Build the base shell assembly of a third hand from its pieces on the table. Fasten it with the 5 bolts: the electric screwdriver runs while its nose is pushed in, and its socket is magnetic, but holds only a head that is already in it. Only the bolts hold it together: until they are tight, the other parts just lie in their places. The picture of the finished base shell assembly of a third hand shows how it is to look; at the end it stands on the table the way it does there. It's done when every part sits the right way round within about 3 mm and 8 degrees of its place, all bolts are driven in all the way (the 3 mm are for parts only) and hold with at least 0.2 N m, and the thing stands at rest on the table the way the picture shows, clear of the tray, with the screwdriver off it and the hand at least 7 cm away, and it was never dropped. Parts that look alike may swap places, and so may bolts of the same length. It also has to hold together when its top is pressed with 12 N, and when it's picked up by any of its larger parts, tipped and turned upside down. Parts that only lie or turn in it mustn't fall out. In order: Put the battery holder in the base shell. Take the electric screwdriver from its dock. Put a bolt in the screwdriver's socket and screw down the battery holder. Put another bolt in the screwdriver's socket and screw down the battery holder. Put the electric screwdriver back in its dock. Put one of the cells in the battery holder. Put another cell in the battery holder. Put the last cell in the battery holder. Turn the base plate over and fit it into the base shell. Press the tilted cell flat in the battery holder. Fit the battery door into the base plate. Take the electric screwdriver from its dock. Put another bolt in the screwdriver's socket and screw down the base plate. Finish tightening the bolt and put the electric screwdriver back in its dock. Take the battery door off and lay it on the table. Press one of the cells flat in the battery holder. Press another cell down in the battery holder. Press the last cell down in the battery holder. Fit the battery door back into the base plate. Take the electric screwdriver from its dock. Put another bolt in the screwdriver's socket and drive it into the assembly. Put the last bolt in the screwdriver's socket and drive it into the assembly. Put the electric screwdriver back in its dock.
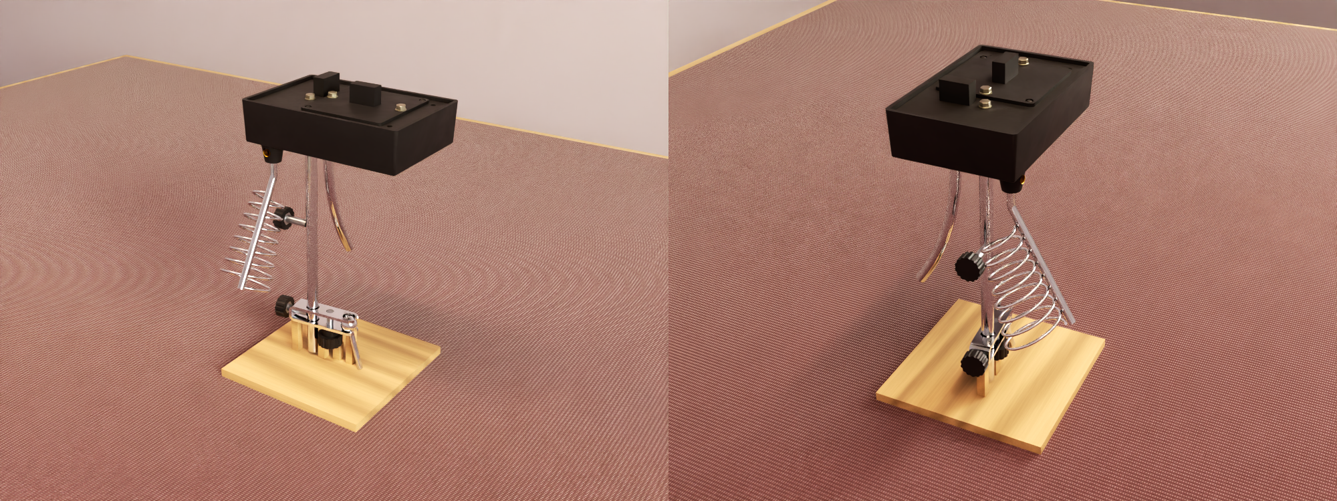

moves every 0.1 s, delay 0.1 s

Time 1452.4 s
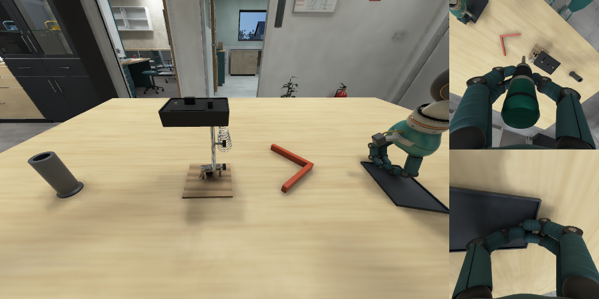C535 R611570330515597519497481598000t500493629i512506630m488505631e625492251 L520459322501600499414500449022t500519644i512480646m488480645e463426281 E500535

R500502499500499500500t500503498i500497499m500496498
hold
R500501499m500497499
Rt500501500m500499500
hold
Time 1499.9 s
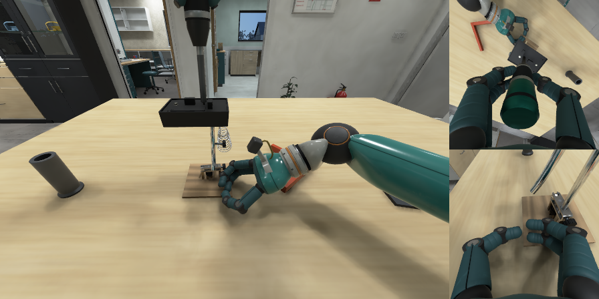C535 R499567307416554500499498600006t500488629i512511631m488511630e593532247 L491486319501600500414501449022t500519644i512480646m488480645e424446290 E500535

hold
L499505502
hold
hold
hold
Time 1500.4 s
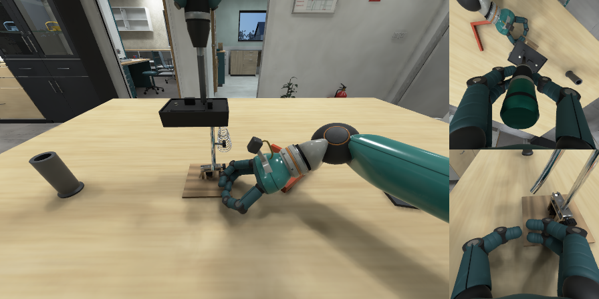C535 R499567307416554500499498600006t500488629i512511631m488511630e592532247 L491487319501600500414501449022t500519644i512480646m488480645e424446290 E500535

hold
hold
hold
hold
hold
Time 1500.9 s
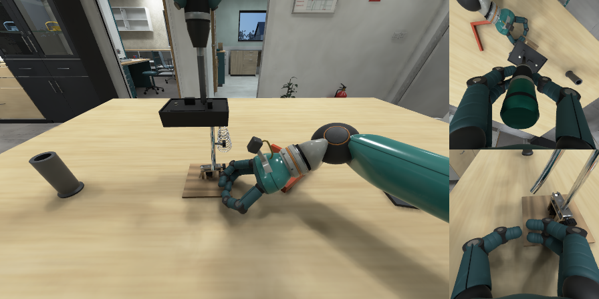C535 R499567307416554500499498600006t500488629i512511631m488511630e593532247 L491487319501600500414501449022t500519644i512480646m488480645e424446290 E500535

hold
L499503502
L499501502
L499500502
L500500502
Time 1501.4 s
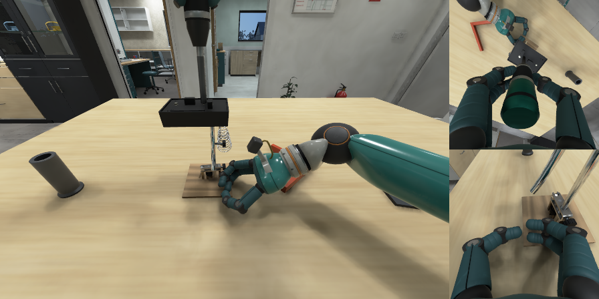C535 R499567307416554500499498600006t500488629i512511631m488511630e593532247 L491486319501600500414501449022t500519644i512480646m488480645e424446290 E500535

hold
hold
hold
hold
hold
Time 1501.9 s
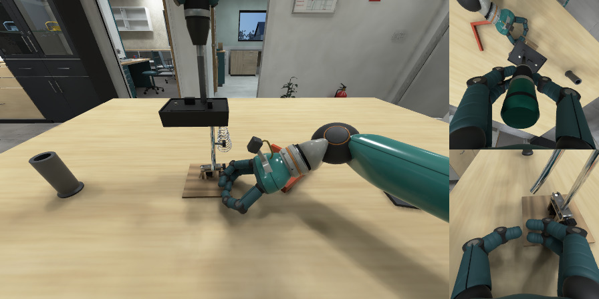C535 R499567307416554500499498600006t500488629i512511631m488511630e593532247 L491486319501600500414501449022t500519644i512480646m488480645e424446290 E500535

hold
hold
hold
hold
L499502502
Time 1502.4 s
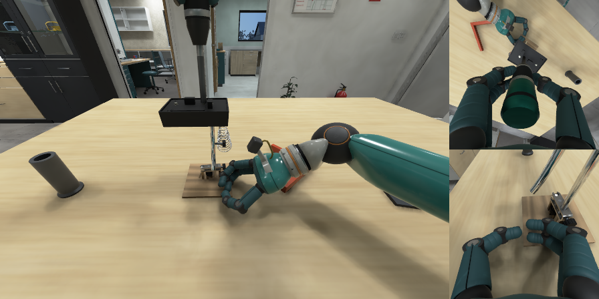C535 R499567307416554500499498600006t500488629i512511631m488511630e593532247 L491486319501600500414501449022t500519644i512480646m488480645e424446290 E500535

L499504502
L499505502
L499506502
L500506502
L500506502
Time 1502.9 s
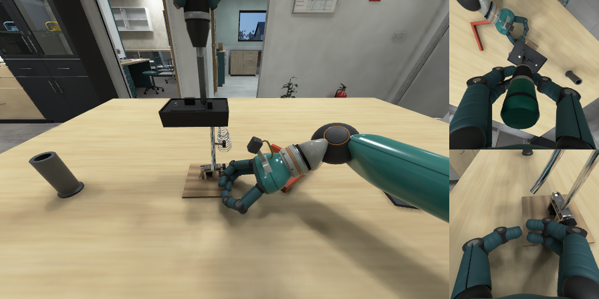C535 R499567307416554500499498600006t500488629i512511631m488511630e593532247 L491487319501600500414501449022t500519644i512480646m488480645e423446290 E500535

L500506502
hold
hold
L499505502
hold
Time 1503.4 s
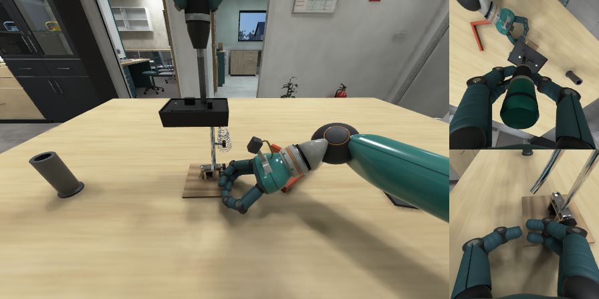C535 R499567307416554500499498600006t500488629i512511631m488511630e592532247 L491487319501600500414501449022t500519644i512480646m488480645e424446290 E500535

hold
hold
hold
Rm500518511
hold
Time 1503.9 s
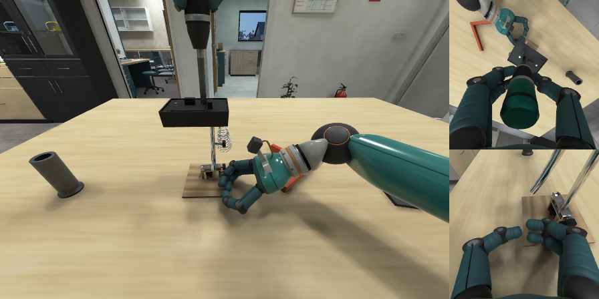C535 R499567307416554500499498600006t500488629i512511631m488511630e593532247 L491487319501600500414501449022t500519644i512480646m488480645e424446290 E500535

L499504502
L499502502
L499501501
Rm500519511 L499501501
L500501502
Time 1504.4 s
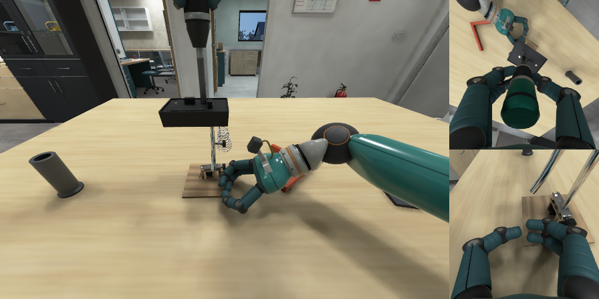C535 R499567307416554500499498600006t500488629i512511631m488511630e593532247 L491487318501600500414501449022t500519644i512480646m488480645e424446290 E500535

hold
hold
hold
hold
hold
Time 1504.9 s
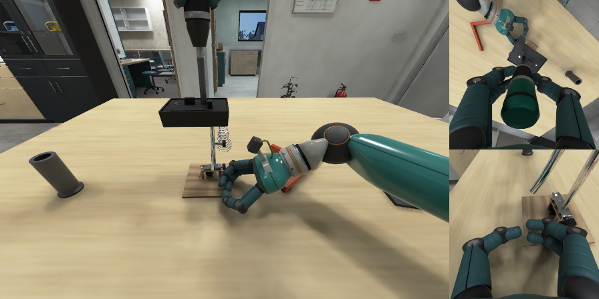C535 R499567307416554500499498600006t500488629i512511631m488511630e593532247 L491486319501600500414501449022t500519644i512480646m488480645e424446290 E500535

hold
hold
hold
L500503502
L500504502
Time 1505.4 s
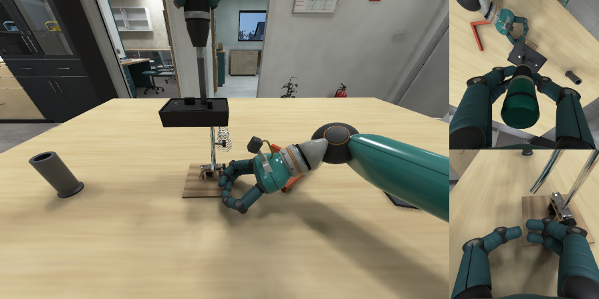C535 R499567307416554500499498600006t500488629i512511631m488511630e593532247 L491486319501600500414501449022t500519644i512480646m488480645e424446290 E500535

L500505502
L500505502m500521492
L499505502
Rm500520511 L499505502
hold
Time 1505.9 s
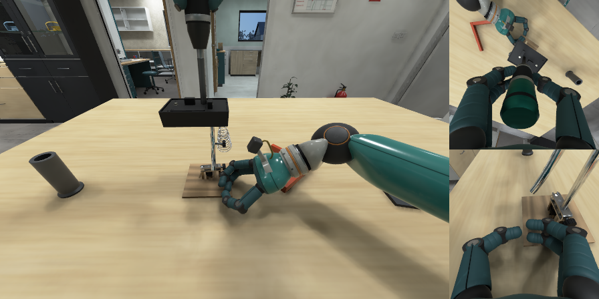C535 R499567307416554500499498600006t500488629i512511631m488511630e592532247 L491487319501600500414501449022t500519644i512480646m488480645e424447290 E500535

hold
L500503502
L500501502
hold
L499501501
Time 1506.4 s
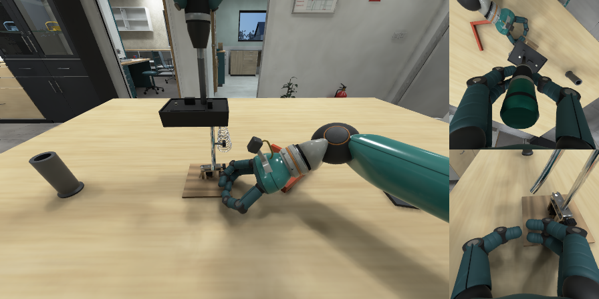C535 R499567307416554500499498600006t500488629i512511631m488511630e593532247 L491487319501600500414501449022t500519644i512480646m488480646e424446290 E500535

hold
hold
L500502502
hold
hold
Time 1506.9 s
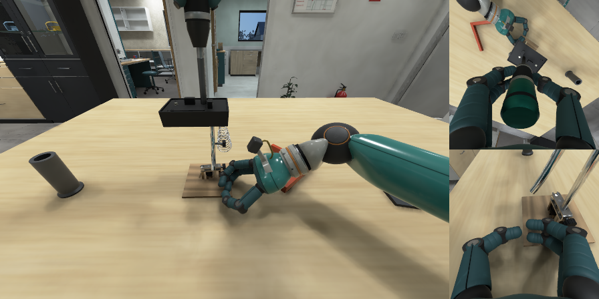C535 R499567307416554500499498600006t500488629i512511631m488511630e593532247 L491487318501600500414501449022t500519644i512480646m488480646e424446290 E500535

hold
hold
hold
hold
hold
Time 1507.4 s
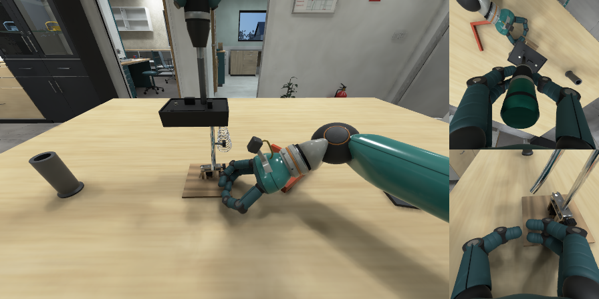C535 R499567307416554500499498600006t500488629i512511631m488511630e593532247 L491486318501600500414501449022t500519644i512480646m488480646e424446290 E500535

hold
hold
hold
hold
hold
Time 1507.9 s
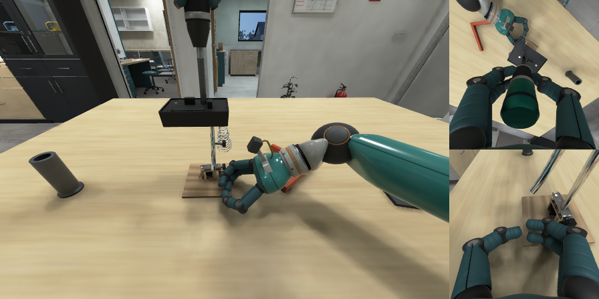C535 R499567307416554500499498600006t500488629i512511631m488511630e593532247 L491486318501600500414501449022t500519644i512480646m488480646e424446290 E500535

Rm500521511
hold
hold
hold
hold
hold
hold
hold
hold
Lt500475488
hold
hold
hold
hold
hold
hold
hold
hold
hold
hold
hold
hold
hold
L499501502
L499500502
L500499502
Rm500522511 L500499502
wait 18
L499498502
L499497501
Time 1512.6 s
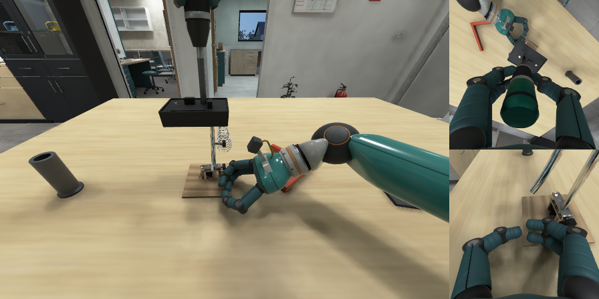C535 R499567306416554500499499600006t500488629i512511631m488511630e593532247 L491486318501600500414501449023t500519644i512480646m488480646e424446289 E500535

L500496501
L500498502
hold
L500500502
hold
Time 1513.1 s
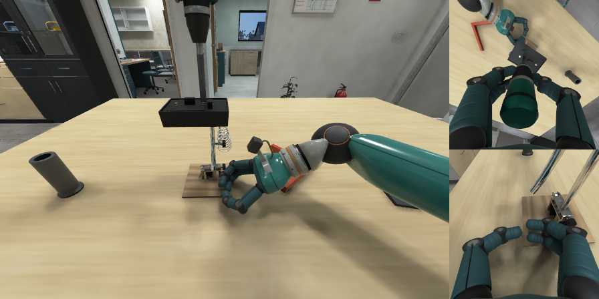C535 R499567306416554500499499600006t500488629i512511631m488511630e593532247 L491485319501600500414501449023t500519644i512480646m488480646e424446289 E500535

hold
Rm500522511
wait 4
L499497502e499494498
L499492502m500521491
L500486502e501484496
L501484502
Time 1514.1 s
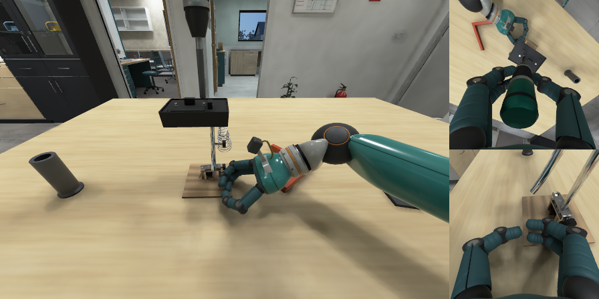C535 R499567307416554500499499600006t500488629i512511631m488511630e593532247 L491483319501600500414501449023t500519644i512480646m488480646e424444289 E500535

L500483502
L500485501
L500490502
hold
hold
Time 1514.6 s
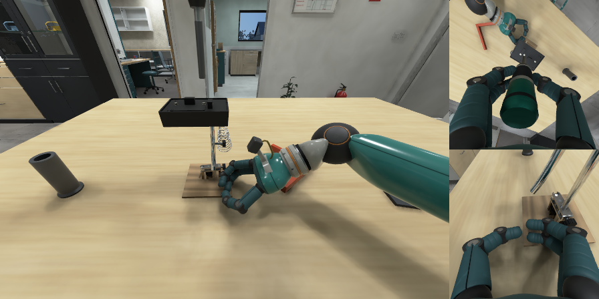C535 R499567306416554500499499600006t500488629i512511631m488511631e593532247 L491476319501600500414501449023t500519644i512480646m488480646e426438288 E500535

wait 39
Rm500521511
hold
hold
Li500520492
hold
hold
hold
hold
hold
hold
hold
hold
hold
hold
hold
Lt500476489
hold
hold
hold
hold
hold
hold
hold
hold
hold
hold
hold
L499499501
R501512499 L493497501e494492496
L485495501e487486492
R502511499 L474499500
R502509500 L463506498
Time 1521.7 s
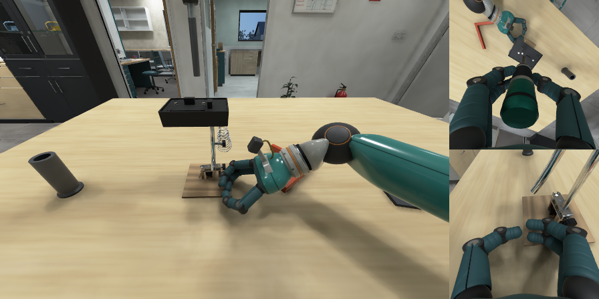C535 R499567306416554500499499600006t500488629i512511631m488512631e593532247 L488475318501600500414501449023t500519644i512480646m488480646e423435286 E500535

R501507500 L455511498e459506487
R502505501m500518508 L453510498
R509501501 L453509498
R519497500m500514506 L454510499
R531494500m500507502 L454510499
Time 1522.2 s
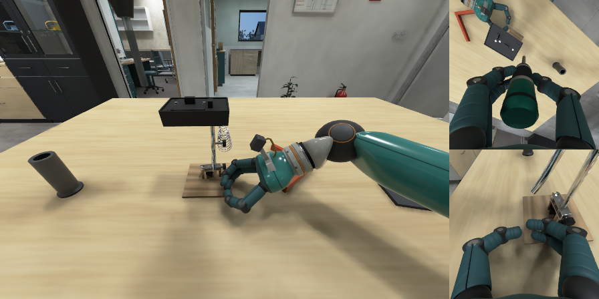C535 R501565306416554500499499600011t500488629i512511631m488521637e595531246 L465479317501600500414501449023t500519644i512480646m488480646e402438279 E500535

R541489499m500497498 L454509496e467504476
R544481499501497495500m500486493 L454509494
R543474500502494489500m500484492 L454510494499500500500
R538466501504492484500m500487493 L454510496
R534464499505491481500 L454511497
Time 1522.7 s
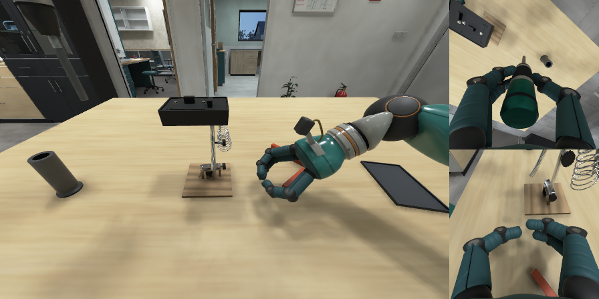C535 R522556306421561498495498600010t500488629i512511631m488518635e608523244 L439484314502600500414501449023t500519644i512480646m488480646e384441265 E500535

R532462499505490479500 L455512496
R531460500504490479500 L456514495e482502473
R531460501504490479500 L459520497
R533461502505490479500 L463525498500500500500
R533466501504490479500 L475529498
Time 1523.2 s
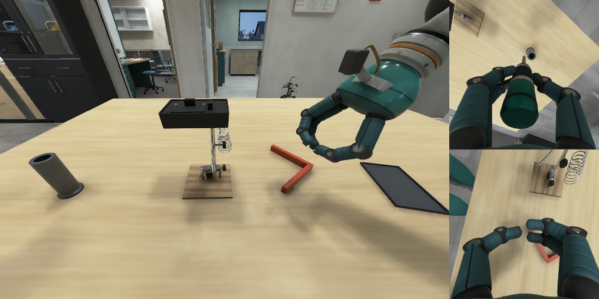C535 R541536306450587494476493597006t500488629i512511631m488511631e618501255 L415492312502600500414502449023t500519644i512480646m488480646e373445251 E500535

R532464501505490480500 L489523499
R531464500505489480500 L498515500
R531464500505490479500e506453511 L500506500
R526468500504492482500e506450506
R520476500503494487500e504462502
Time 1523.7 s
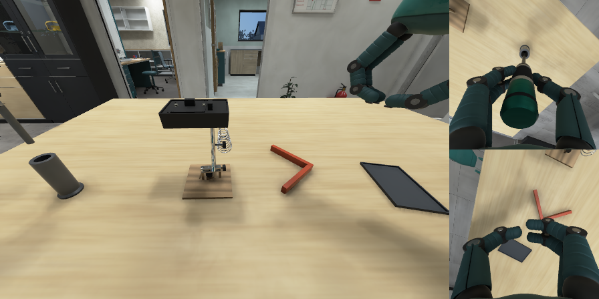C535 R559516306489599497456497590006t500488629i512511631m488511631e621478262 L408503312502600500414501449023t500519644i512480646m488480646e370447247 E500535

R512485500502496493500
R505497499
hold
hold
hold
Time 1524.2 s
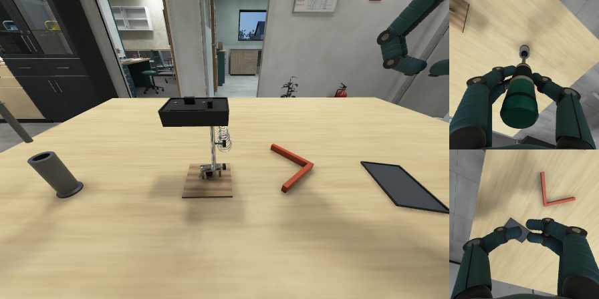C535 R565508306501600500450501587006t500488629i512511631m488511631e623468262 L408502312502600500414501449023t500519644i512480646m488480646e370447247 E500535

hold
R500501500500500499500
hold
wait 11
L500500500
L501506499
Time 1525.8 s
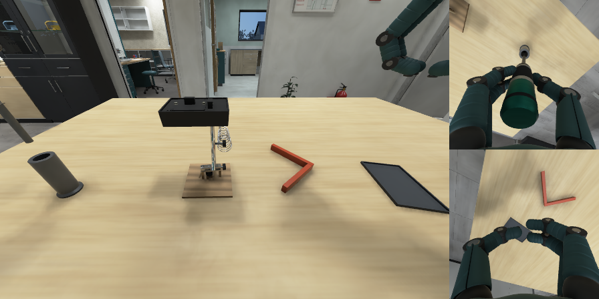C535 R565509306502600500451501587006t500488629i512511631m488511631e622468262 L408502312502600499414501449023t500519644i512480646m488480646e370447247 E500535

L501515498
L501518498
L500516499
L500514500
L500515500500500501500
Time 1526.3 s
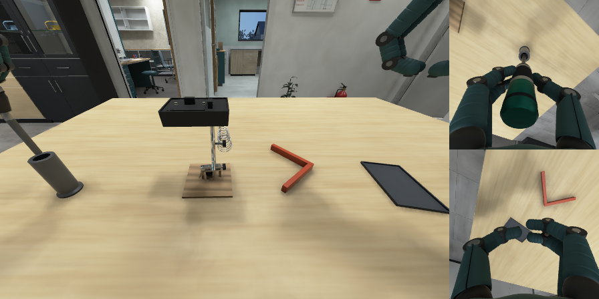C535 R565509306502600500451501587006t500488629i512511631m488511631e622468262 L408509311502600499414501449023t500519644i512480646m488480646e370449247 E500535

L501520500
L502526500
L501528500
L500527500
L499523500
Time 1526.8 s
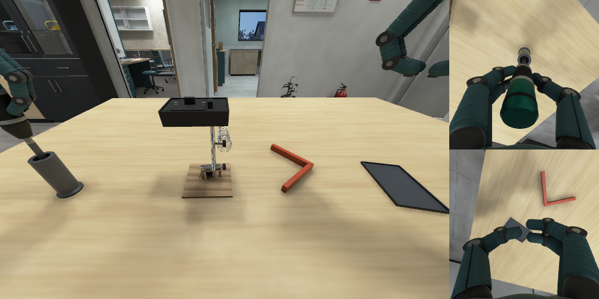C535 R565509306502600500451501587006t500488629i512511631m488511631e622468262 L409522311501600499414500449023t500519644i512480646m488480646e370454249 E500535

L500518500
L501511500
hold
hold
R500500500
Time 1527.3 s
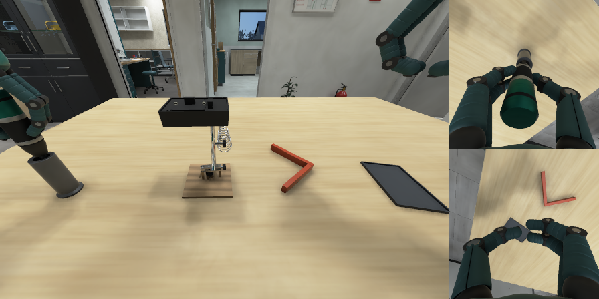C535 R565509306502600500451501587006t500488629i512511631m488511631e622468262 L409531312501600499414500450023t500519644i512480646m488480646e370457250 E500535

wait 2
L500501500
L499503500
L499505500
L500505500
L500505499
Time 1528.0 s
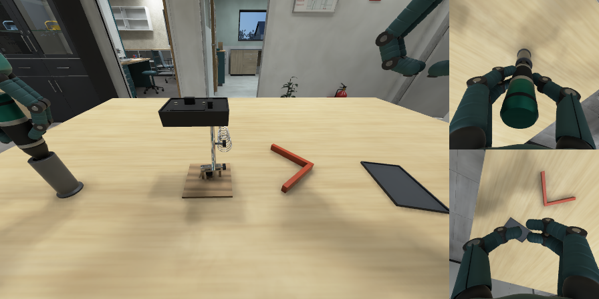C535 R565509306502600500451501587006t500488629i512511631m488511631e622468262 L408532312501600499414500449023t500519644i512480646m488480646e370458250 E500535

L500505499
L500505500
L500505500
L500499500
hold
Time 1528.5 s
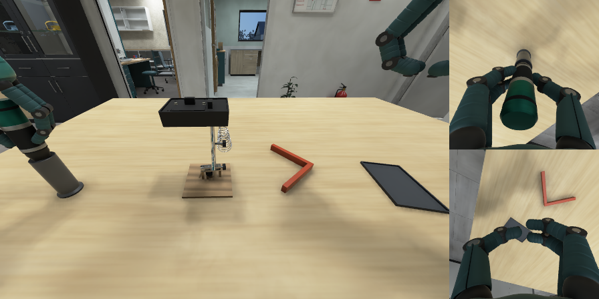C535 R565509306502600500451501587006t500488629i512511631m488511631e622468262 L408534311501600500414500449022t500519644i512480646m488480646e369459250 E500535

hold
hold
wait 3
Lt500477489i500518493
L500500501t500488496i500509497m500510497
Lt500501500i500500501m500500501
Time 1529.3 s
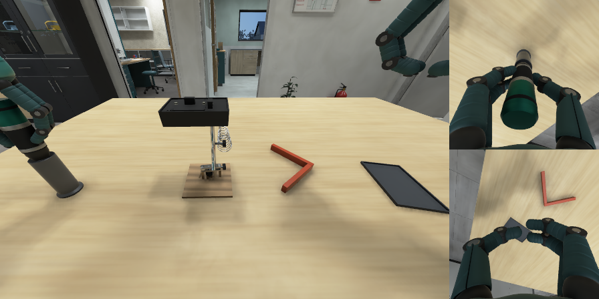C535 R565509306502600500451501587006t500488629i512511631m488511631e622468262 L408534311501600499414500449023t500519644i512480646m488480646e370459250 E500535

Lt500502500i500498500m500498500
Lt500502500i500497500m500497500
L500501500t500503499i500496499m500496499
Lt500509500i500491500m500491500
Lt500518500i500484500m500486500
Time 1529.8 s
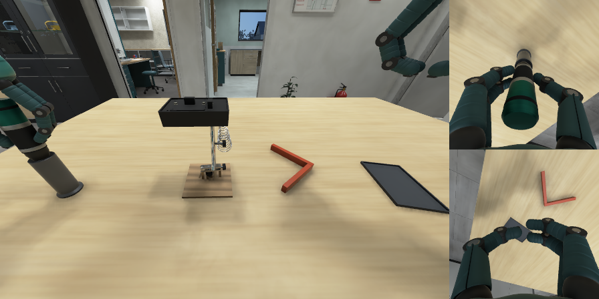C535 R565509306502600500451501587006t500488629i512511631m488511631e622468262 L408534312501600500414501449031t500524645i512476646m488476646e370459250 E500535

Lt500514501i500487501
hold
Lm500496500
hold
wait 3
L500494500
